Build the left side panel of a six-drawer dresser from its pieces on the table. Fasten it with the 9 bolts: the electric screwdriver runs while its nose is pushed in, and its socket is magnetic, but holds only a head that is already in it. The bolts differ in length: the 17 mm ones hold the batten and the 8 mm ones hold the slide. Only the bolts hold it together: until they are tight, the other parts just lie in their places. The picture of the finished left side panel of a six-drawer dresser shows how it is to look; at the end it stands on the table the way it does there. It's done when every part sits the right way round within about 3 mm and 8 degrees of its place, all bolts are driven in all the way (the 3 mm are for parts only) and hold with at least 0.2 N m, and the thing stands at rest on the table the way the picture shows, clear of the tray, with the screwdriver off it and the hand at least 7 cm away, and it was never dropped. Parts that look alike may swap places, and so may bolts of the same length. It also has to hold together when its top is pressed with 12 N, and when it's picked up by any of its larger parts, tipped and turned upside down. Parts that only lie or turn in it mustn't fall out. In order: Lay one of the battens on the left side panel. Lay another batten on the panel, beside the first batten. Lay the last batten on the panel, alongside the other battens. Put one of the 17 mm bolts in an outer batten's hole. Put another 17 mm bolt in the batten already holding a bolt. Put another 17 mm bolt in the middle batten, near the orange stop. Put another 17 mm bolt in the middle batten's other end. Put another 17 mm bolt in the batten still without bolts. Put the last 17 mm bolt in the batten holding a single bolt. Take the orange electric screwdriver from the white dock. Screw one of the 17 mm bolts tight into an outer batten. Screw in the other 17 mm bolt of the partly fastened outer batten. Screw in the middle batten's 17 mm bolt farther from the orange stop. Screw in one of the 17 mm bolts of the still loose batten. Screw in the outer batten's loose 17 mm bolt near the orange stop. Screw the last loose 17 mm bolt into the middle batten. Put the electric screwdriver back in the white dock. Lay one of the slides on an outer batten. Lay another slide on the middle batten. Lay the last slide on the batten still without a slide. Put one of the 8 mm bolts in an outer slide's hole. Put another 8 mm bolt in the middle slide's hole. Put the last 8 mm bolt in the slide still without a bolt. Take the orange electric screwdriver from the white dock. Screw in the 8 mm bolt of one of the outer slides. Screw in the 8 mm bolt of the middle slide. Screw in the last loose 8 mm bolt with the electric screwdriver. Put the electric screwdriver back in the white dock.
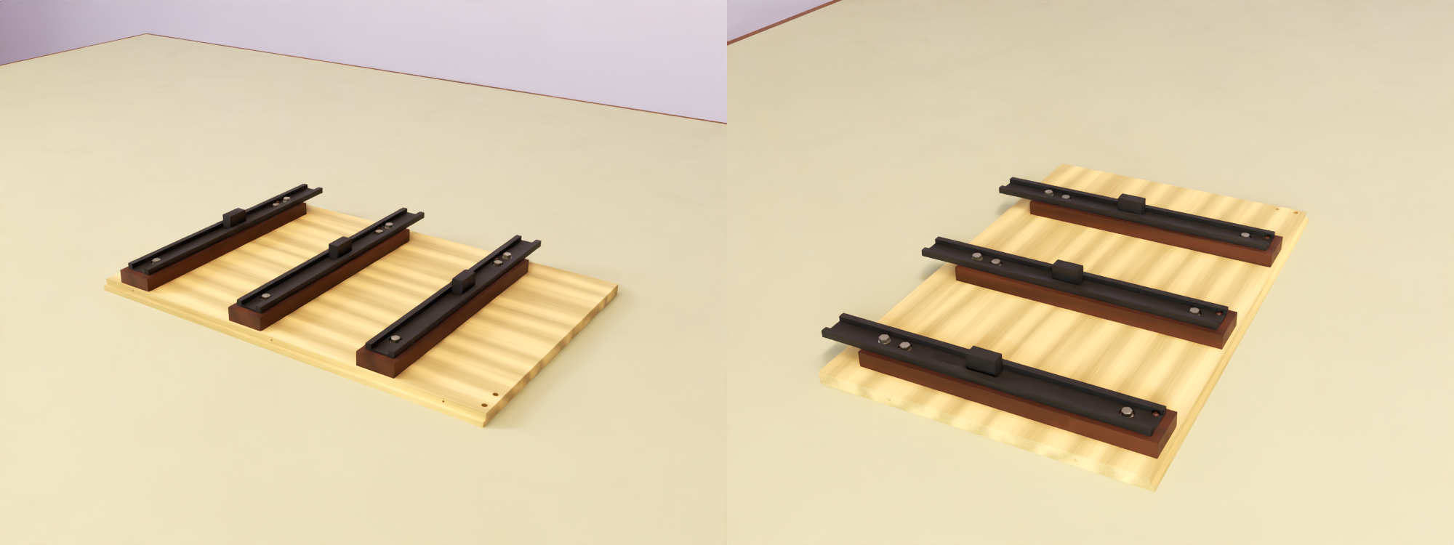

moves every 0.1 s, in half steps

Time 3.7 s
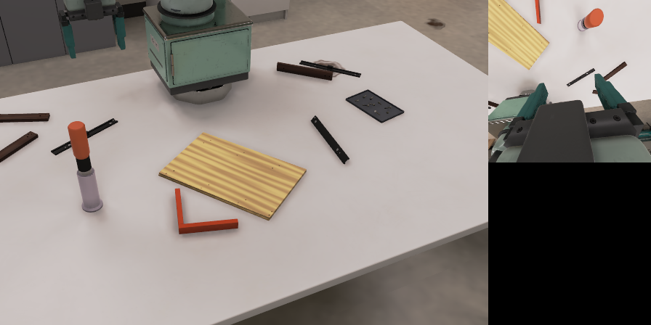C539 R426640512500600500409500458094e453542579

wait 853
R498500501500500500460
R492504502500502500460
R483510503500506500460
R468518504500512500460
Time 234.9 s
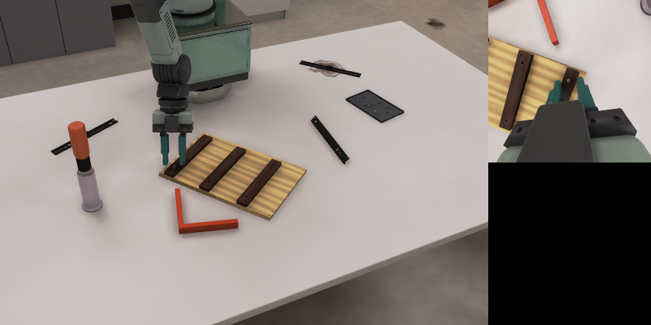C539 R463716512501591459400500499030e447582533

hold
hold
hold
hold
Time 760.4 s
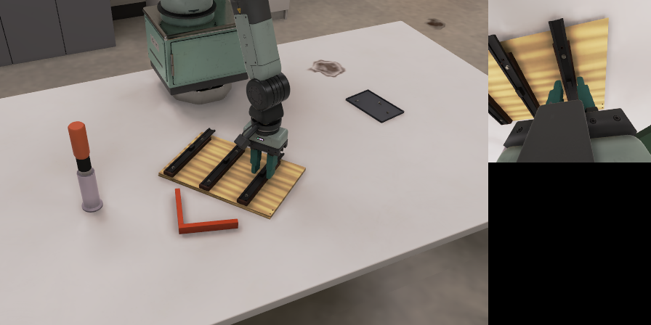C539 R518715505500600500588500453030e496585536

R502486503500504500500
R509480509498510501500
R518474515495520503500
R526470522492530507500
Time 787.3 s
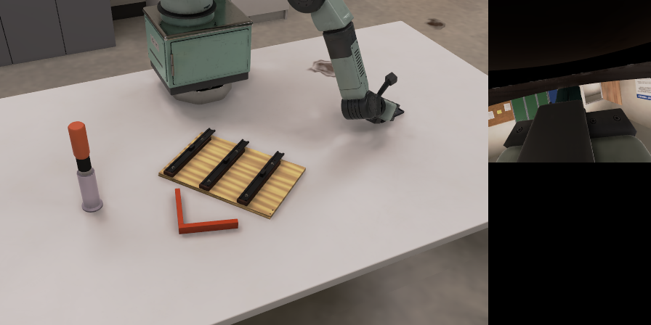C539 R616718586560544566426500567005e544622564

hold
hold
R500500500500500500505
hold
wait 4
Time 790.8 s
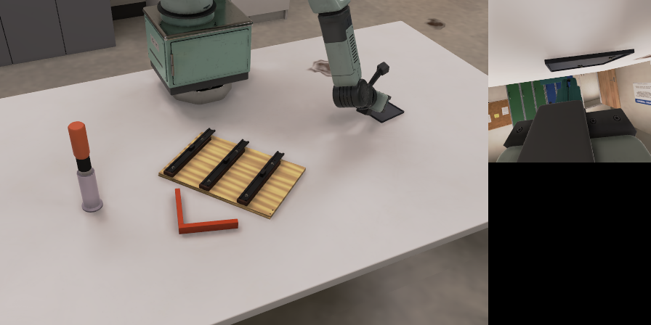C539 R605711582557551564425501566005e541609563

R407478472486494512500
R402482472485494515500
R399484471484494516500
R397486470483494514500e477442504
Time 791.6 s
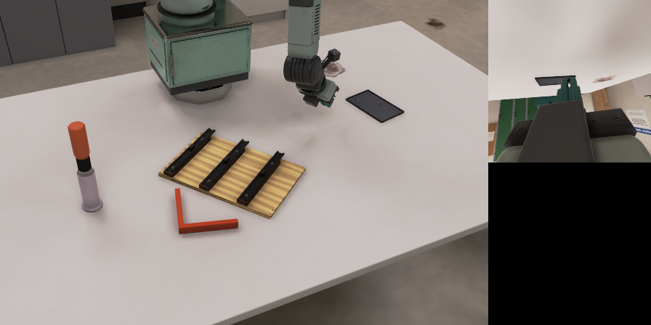C539 R562705569540575553420501560005e530584563

R400492468483494514500
R398494472483494514500
R394496474483494514500
R395496471483494514500e478472501
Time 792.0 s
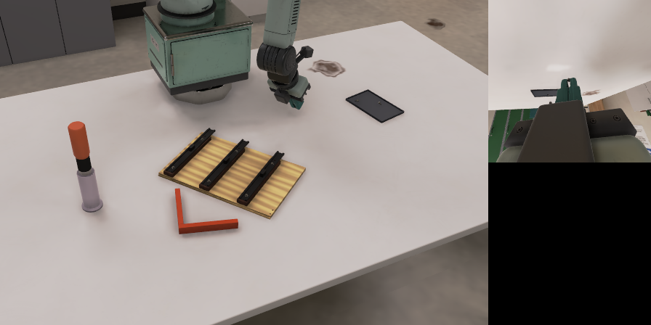C539 R540703563531584544417501556005e525577563

R394496470482494512500
R395498467482494512500
R397502468483494514500e477486492
R397504468482494512500
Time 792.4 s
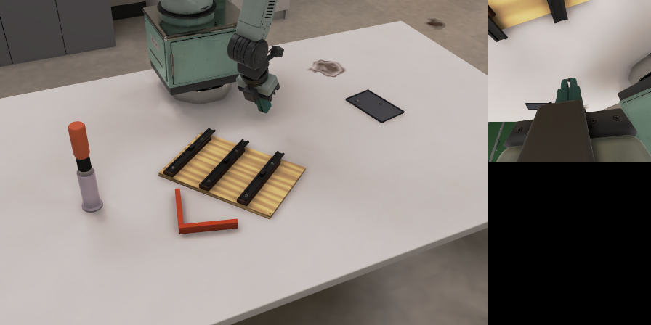C539 R518703556521592533415500553005e519572561

R400506468482496512500
R398508469482496512500e472496479
R397510470482494512500
R402512472482494512500
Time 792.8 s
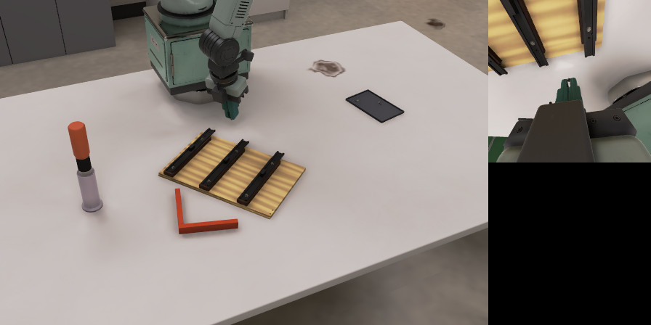C539 R496705550513597521413500550005e512571556

R415516474483496510500
R429520480486496508500e472514465
R447522486490496508500
R467520491
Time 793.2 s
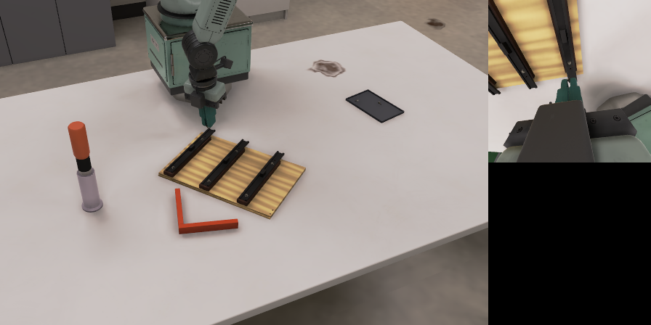C539 R482709546506599513412500547005e506574549

R485518494497500502500
R494514497
R499508498
hold
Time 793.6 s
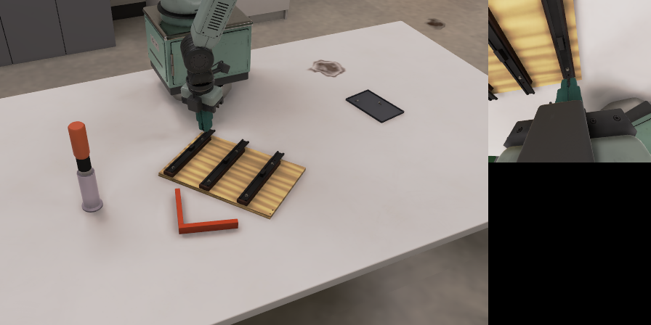C539 R481711545506599512412500547005e505577546

R500502500
hold
R500500500
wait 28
R500502500
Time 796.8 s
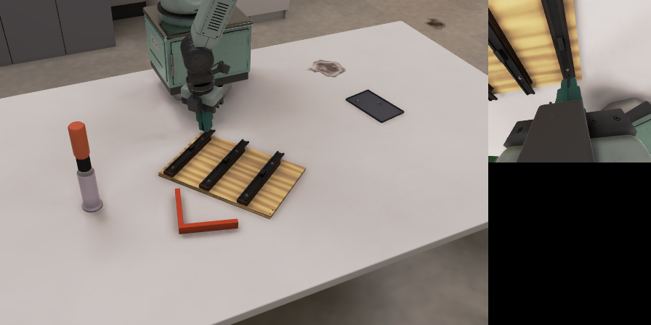C539 R481711545506599512412500547005e505577546

R501506502
R503508501
R503510501
R501510502
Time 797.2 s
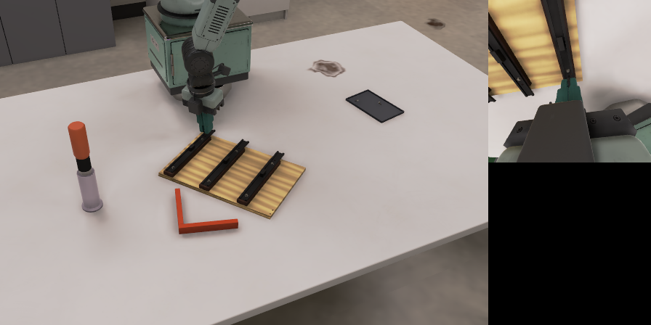C539 R481713545506599512412500547005e506579545

R500508500
R500506500
R500504500
R500504500
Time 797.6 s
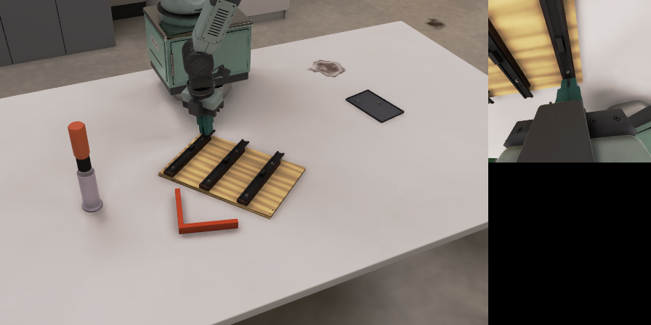C539 R481714545506599512412500547005e506580544

hold
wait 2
R500502500
hold
hold
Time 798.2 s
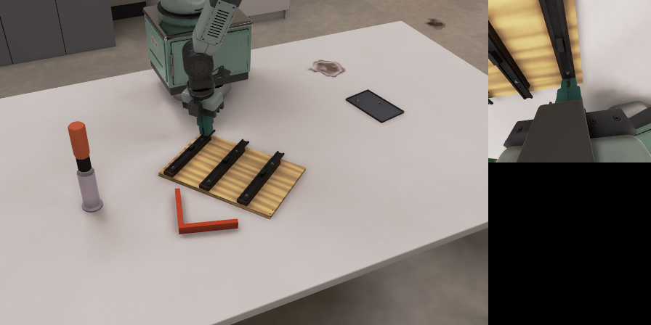C539 R481715545506599512412500547005e507581544

hold
R500502500
R500504500
hold
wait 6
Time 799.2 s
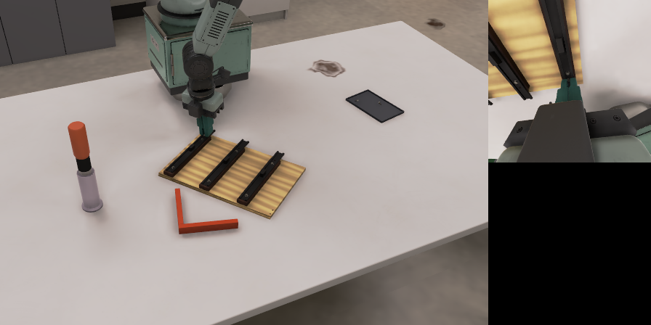C539 R481716545506599512412500547005e507581544

R500500500500500500525
hold
hold
hold
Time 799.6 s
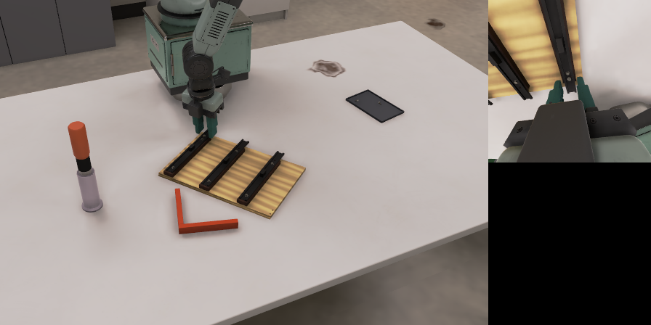C539 R481716545506599512412500547030e507581544

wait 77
R500498500
R500494500
R505488502502500499500
R514480504505498497500
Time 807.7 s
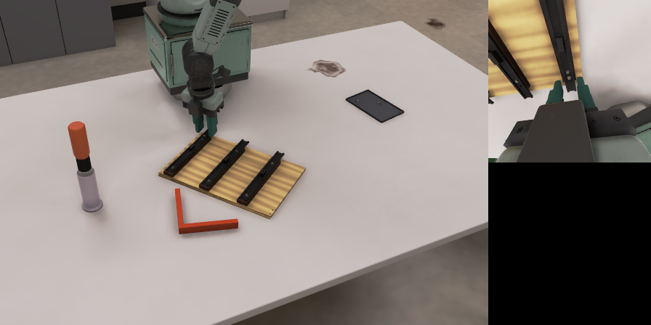C539 R482714546506599512412500547030e506580544

R530474509510496494500
R547470515517494490500
R548472517517492490500
R526484511e499488510
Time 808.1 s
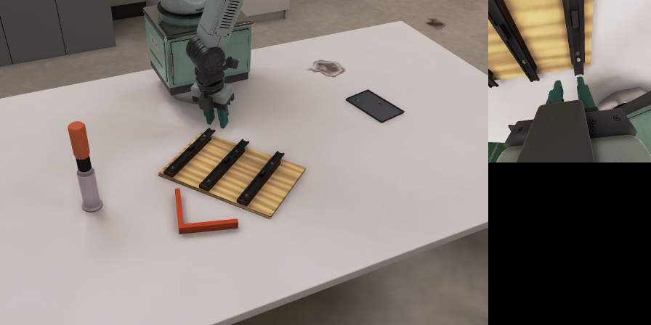C539 R490708548511597522410500544030e508575549

R509496504503498498500e476490495
R509500504505498497504e476494490
R544492517517490493500
R577484531528480489500
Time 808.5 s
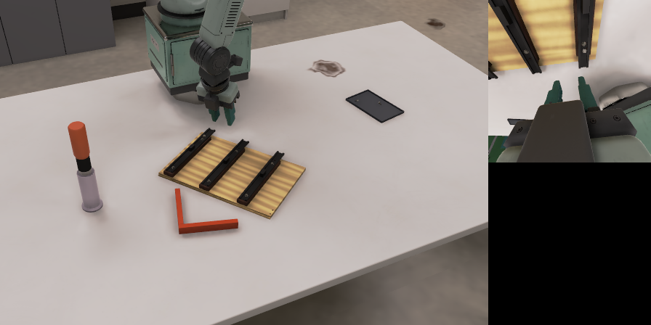C539 R495707550513595529408500540034e506574549

R591484541533470489500
R592488543534464491500
R593490540533458493500
R590490539532452496500
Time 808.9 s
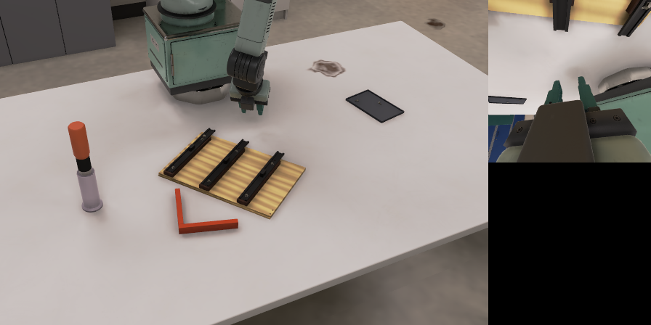C539 R514704559508584554401500515034e518579555

R589492537529446498500
R582494532525444500500
R579496532523442504500e567552543
R577498531521440504500
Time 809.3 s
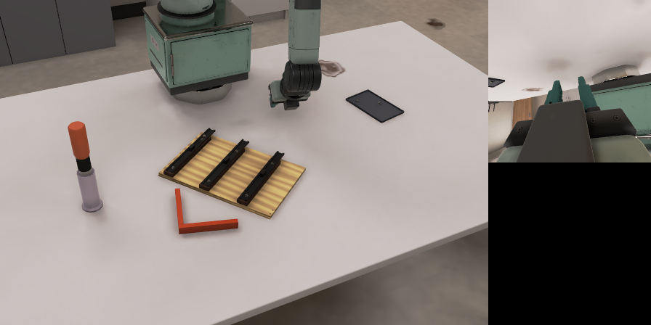C539 R530703565486573567402500479034e532588563

R569498530517440506500
R563500527514440508500
R561502528511438508500
R560504526509438509500
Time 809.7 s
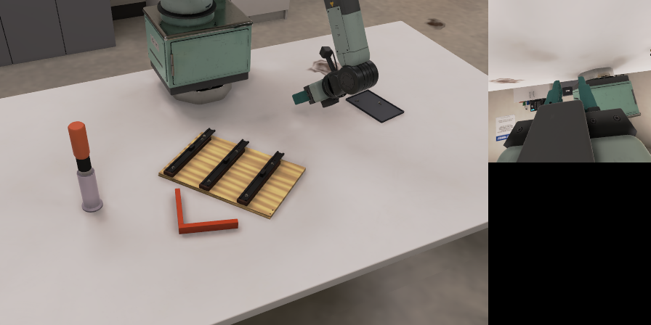C539 R547702572448563558425500433034e544600573

R557502525509438509500
R554500523507438508500e540560567
R552500519504438507500
R550502516502438508500
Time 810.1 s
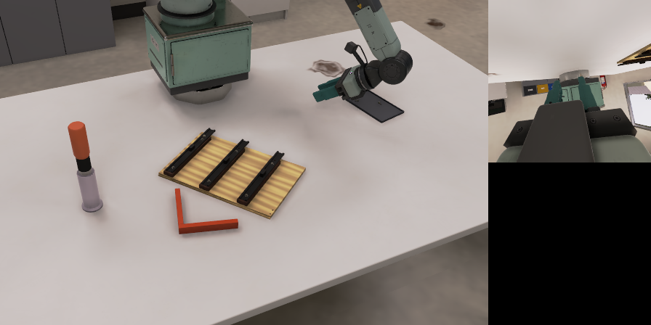C539 R559702577423556530464500407034e553613587

R548504517502440508500
R547506519501438506500
R546504518499436507500e514544584
R546502518499436507500
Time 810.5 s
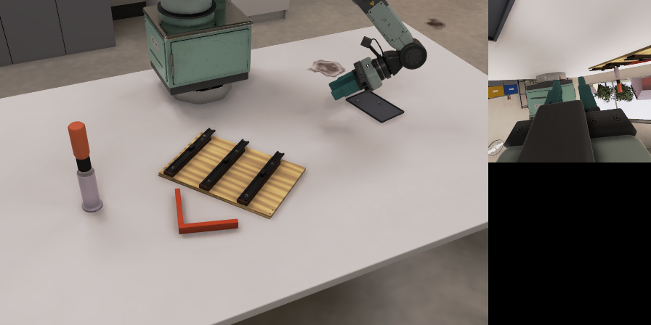C539 R569703581415552492509500400034e557624603

R544502517498438505500
R544504517497436504500
R541504516497436504500
R541504516497436504500
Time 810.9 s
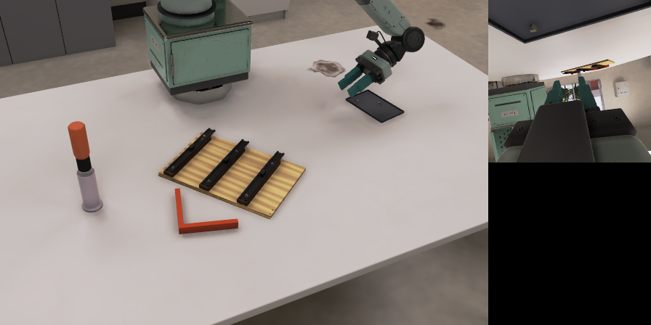C539 R578704585426548453554500416034e557627619

R540504514498436501500
R541506516498436501500
R542506518497436502500
R541506516497436502500
